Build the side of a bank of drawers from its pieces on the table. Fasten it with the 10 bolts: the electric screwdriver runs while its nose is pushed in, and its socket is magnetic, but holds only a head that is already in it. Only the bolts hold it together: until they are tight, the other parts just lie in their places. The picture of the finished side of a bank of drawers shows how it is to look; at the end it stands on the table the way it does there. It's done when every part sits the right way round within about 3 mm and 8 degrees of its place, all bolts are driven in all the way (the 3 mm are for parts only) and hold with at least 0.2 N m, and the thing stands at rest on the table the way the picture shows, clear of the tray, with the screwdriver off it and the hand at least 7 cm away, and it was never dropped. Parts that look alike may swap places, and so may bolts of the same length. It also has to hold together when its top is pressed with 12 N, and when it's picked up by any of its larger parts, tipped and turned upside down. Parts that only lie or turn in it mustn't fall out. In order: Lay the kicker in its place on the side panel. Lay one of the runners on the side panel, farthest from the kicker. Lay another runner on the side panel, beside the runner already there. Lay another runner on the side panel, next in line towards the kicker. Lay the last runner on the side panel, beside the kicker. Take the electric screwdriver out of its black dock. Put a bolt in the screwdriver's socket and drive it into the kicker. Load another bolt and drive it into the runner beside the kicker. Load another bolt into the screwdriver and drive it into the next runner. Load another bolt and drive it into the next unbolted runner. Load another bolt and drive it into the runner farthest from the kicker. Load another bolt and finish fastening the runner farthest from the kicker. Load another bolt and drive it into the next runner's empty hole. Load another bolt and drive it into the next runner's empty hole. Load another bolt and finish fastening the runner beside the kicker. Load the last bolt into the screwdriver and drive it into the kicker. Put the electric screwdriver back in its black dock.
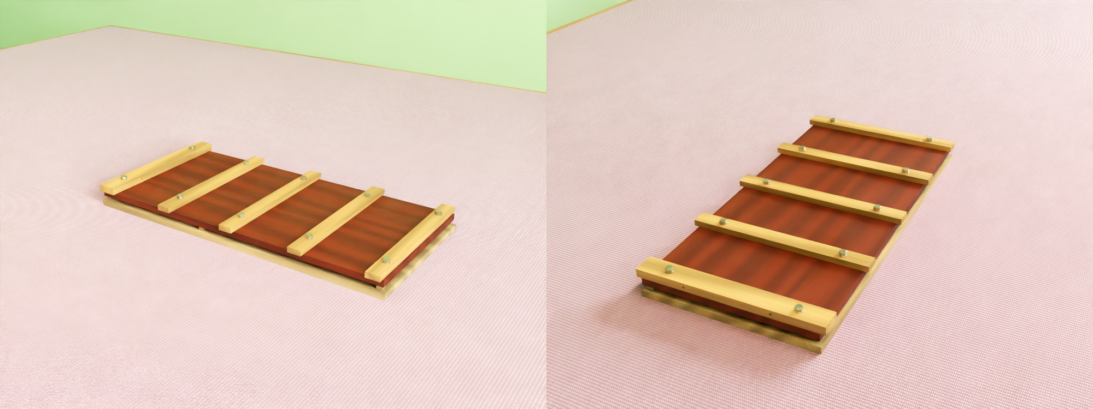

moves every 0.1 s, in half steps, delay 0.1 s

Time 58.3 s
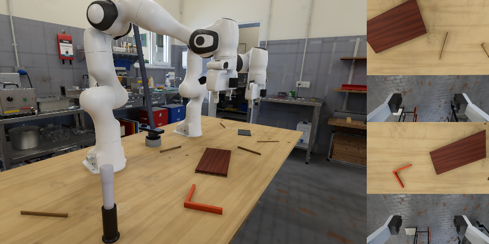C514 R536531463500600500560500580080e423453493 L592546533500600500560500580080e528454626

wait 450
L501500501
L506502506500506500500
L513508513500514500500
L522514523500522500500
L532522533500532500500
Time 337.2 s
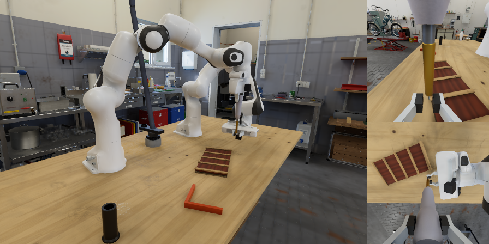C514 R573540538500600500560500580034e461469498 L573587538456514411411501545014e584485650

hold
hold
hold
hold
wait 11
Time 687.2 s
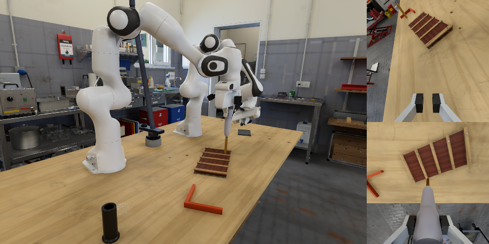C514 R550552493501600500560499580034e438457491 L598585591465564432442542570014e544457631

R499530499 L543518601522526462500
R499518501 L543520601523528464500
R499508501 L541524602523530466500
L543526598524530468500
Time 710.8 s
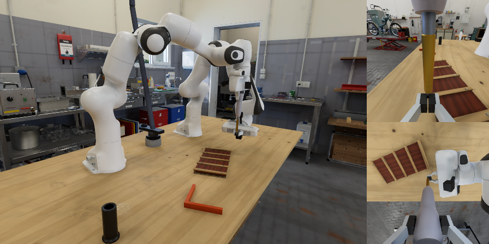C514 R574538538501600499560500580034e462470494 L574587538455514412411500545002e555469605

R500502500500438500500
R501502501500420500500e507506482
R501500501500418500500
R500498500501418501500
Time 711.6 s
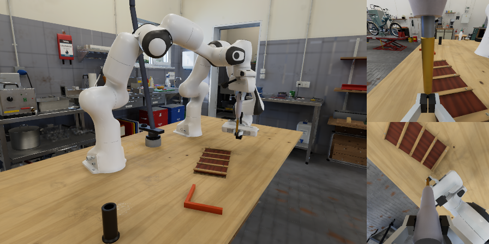C514 R574538539501600500464500593034e464472489 L574587538455514412411500545002e555469605

R500502500503540500500
R500502500503578500500
R500500500500584500500
R499500501500582500500
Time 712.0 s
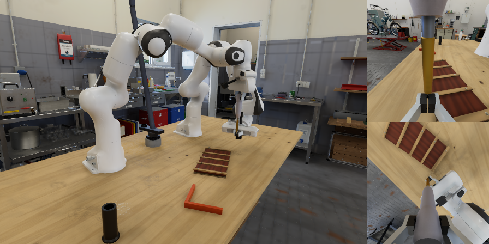C514 R574538538502600501478500598034e464471490 L574587538455514412411500545002e555469605

R500500500501582501500 L500498500
R500498500501582501500
R500498500500578500500e500500506
R500500500500554500500
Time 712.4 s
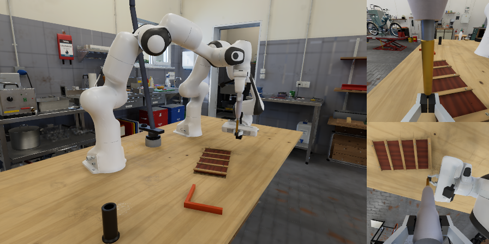C514 R574538539501600499539500592034e463471494 L574587538455514412411500546001e555469605

hold
hold
hold
hold
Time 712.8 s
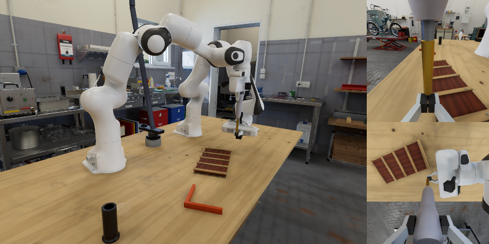C514 R574538538501600499560500580034e463471494 L574587538455514412411500545001e555469605

hold
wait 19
L500500500500500500514
L500500500500500500513
hold
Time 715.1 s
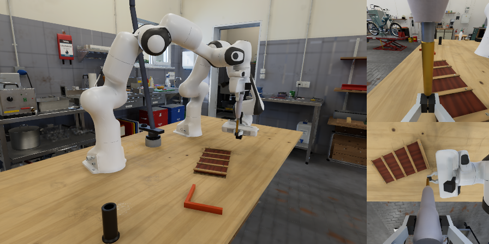C514 R574539539501600499560500580034e463471494 L574587538455514412411500545002e555469605

hold
hold
hold
hold
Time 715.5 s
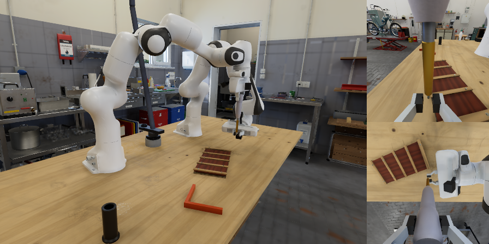C514 R574539539501600499560500580034e463471494 L574587538455514412411500545014e555469605

hold
hold
hold
hold
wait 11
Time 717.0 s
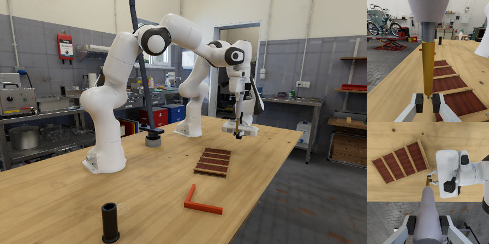C514 R574539539501600499560500580034e463471494 L574587538455514412411500545014e555469605

hold
hold
hold
hold
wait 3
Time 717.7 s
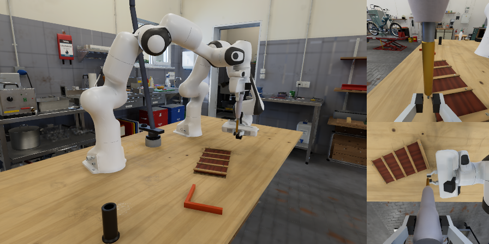C514 R574539539501600499560500580034e463471494 L574587538455514412411500545014e555469605

hold
hold
hold
hold
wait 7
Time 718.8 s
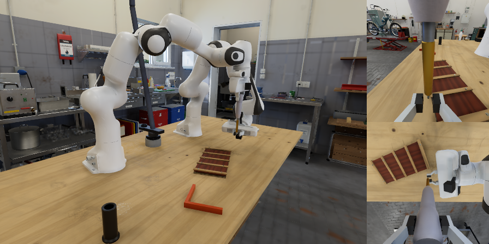C514 R574539539501600499560500580034e463471494 L574587538455514412411500545014e555469605

hold
hold
hold
hold
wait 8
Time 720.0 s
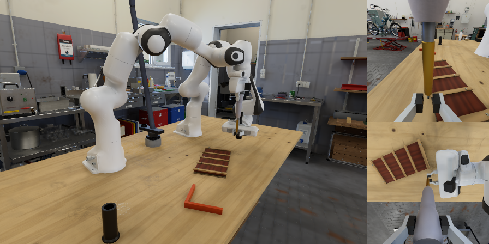C514 R574539539501600499560500580034e463471494 L574587538455514412411500545014e555469605

hold
hold
hold
hold
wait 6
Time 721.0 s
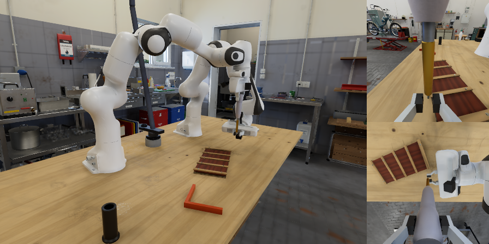C514 R574539539501600499560500580034e463471494 L574587538455514412411500545014e555469605

hold
hold
hold
hold
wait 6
